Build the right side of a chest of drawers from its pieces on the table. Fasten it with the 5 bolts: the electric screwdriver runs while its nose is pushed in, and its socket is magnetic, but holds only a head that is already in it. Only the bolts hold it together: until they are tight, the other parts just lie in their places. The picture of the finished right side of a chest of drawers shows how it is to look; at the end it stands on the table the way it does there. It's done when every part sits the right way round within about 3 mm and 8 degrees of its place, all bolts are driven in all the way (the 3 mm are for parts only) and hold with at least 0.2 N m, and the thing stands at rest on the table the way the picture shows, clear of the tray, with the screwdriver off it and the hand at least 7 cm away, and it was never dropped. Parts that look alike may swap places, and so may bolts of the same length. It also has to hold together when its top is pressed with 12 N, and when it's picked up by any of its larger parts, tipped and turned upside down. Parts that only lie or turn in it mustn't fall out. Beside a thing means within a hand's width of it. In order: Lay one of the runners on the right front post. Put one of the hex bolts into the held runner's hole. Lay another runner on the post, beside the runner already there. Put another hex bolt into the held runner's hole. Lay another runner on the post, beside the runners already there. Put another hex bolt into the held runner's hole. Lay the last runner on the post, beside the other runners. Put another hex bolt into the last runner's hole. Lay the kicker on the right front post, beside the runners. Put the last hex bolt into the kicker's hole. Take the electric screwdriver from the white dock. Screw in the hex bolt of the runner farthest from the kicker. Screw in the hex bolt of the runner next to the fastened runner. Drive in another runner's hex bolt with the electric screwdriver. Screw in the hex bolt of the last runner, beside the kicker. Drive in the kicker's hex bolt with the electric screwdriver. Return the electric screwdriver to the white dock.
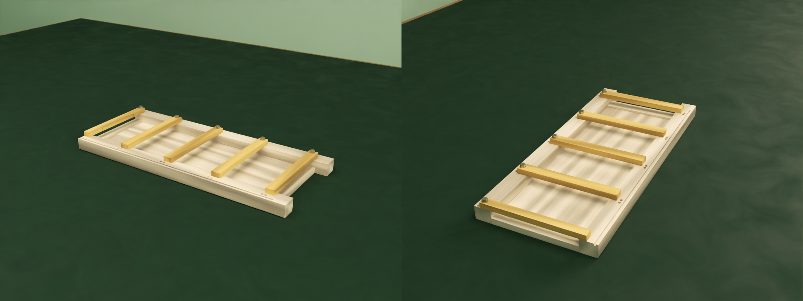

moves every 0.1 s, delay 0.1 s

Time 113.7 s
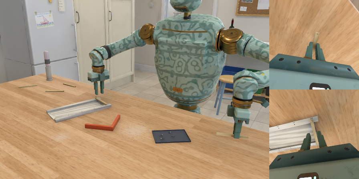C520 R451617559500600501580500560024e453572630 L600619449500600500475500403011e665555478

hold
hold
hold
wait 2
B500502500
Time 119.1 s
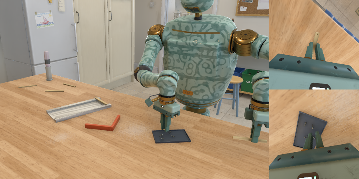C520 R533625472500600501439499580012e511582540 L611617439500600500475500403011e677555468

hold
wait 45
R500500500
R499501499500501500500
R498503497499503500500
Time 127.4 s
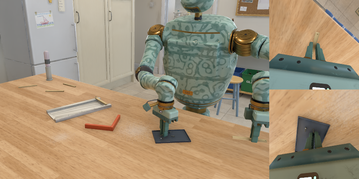C520 R531631470500600500446500584006e512583539 L611617439500600500476500403011e677555468

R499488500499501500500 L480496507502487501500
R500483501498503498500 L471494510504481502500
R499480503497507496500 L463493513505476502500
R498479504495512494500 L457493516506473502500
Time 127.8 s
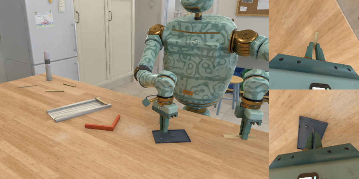C520 R531625470502600498449503586007e511582540 L601616442497600505500505400011e671557465

R496479504494516491500 L454492517507471502500
R495480505493520489500 L454492516507470502500
R494480505491523486500e485513520 L453494516507470501500
R494481505491525483500 L453496516508470500500
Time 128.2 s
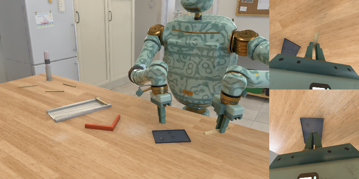C520 R529616472514598485476518595006e504585545 L580613450492599512543515411011e657560459

R493481506492526481500 L452497517509470500500
R493482506493526480500 L451498517509469500500
R493482505494525479500 L452499517509470499500
R493482505495524477500e499518523 L453501517510470498500
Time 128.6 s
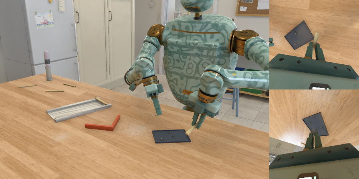C520 R526607475531588464522530593006e498592556 L558612457486597520578524443011e640561455

R493483506496522476500 L453502516510471498500
R493484505497520476500 L453502515510471497500
R493485505497519477500 L454502516511472497500
R495489504498516479500e510515517 L458501516510474497500
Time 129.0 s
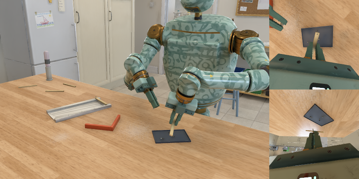C520 R523600477545571446561519577006e497599566 L537613464481594528596524486011e622562456

R497494502498512482500 L465498514509478497500
R499498501499509486500 L473496511507483498500
R501502500500506491500 L482495509504488499500
R501504499500503495500 L490494507502493500500
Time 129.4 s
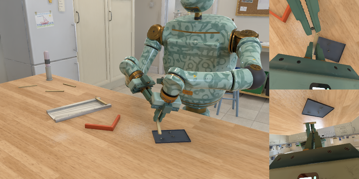C520 R522598478551558437577503564006e502605572 L522612470476591533596519519011e609561459

R501505499 L496495505501497500500
R501504499 L499496503
R501502500
hold
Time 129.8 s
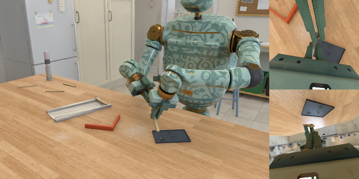C520 R522600477552557436578501563006e504606573 L520610472474591533595518523011e607560459

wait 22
R500500501
R500501500
R500501500
R500501501
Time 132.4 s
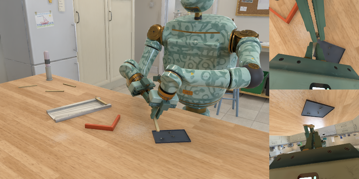C520 R522600477551557436577501563006e504606573 L521610472474591533595518523011e607560459

R500502501
R499501501
R498500501
R498499502
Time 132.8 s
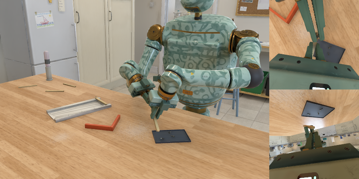C520 R522601477551557436577501563006e504606574 L521610472474591533595518523011e607560459

R499499503
R501500503
R502500502
R502501500
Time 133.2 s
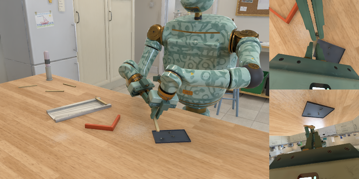C520 R521601478551557436578501563006e503607574 L521610472474591533596518523011e607561459

R502501499
R501501498
R499500499
hold
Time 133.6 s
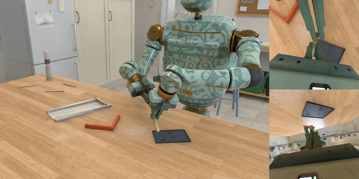C520 R522601478551557436577501563006e504607574 L521610472474591533596518523011e607561459

R498500502
R499499502
hold
R502499501
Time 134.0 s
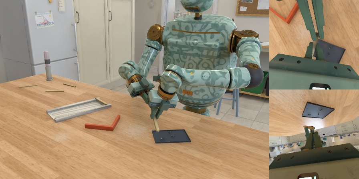C520 R521601478552557436577501563006e503607574 L520610472474591533595519524011e607560459

hold
R501499500
R501499499
R500500499
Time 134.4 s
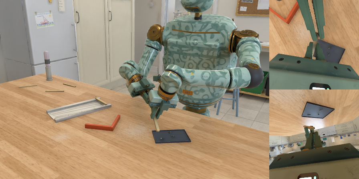C520 R522601478551557436577501563006e503607574 L521610472474591533595518523011e607560459

R499499500
R499499501
R500499502
R500500502
